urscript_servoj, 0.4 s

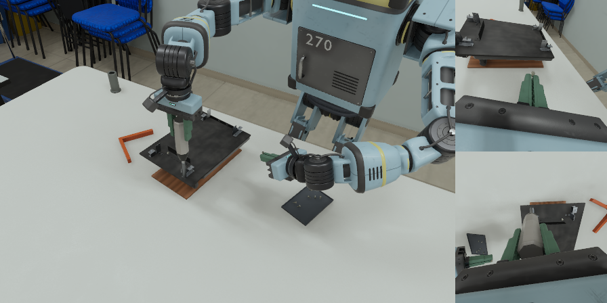R joints 103 9 -86 39 -94 92 17, 642 -151 267, 0 0 -100, 22 -98 0, 33. L joints 71 30 -78 77 -51 57 -86, 463 14 154, -23 -87 -44, -97 25 0, 2. Torso joints 491. Base. Camera 1107 371 826, -59 -46 -67, -63 77 3
servoj([1.7948, 0.1625, -1.5006, 0.6809, -1.6382, 1.5978, 0.2992]) # right
rq_move(178) # right
servoj([1.2435, 0.5263, -1.3536, 1.3488, -0.8820, 0.9934, -1.4963]) # left
rq_move(251) # left
set_torso([0.491])
set_base([0.000, 0.000, 0.0000])

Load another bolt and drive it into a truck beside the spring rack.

servoj([1.8117, 0.1585, -1.4965, 0.6712, -1.6330, 1.6171, 0.2770]) # right
rq_move(253) # right
servoj([1.2417, 0.5262, -1.3538, 1.3478, -0.8817, 0.9933, -1.4977]) # left
rq_move(255) # left
set_base([0.000, 0.000, -0.0001])
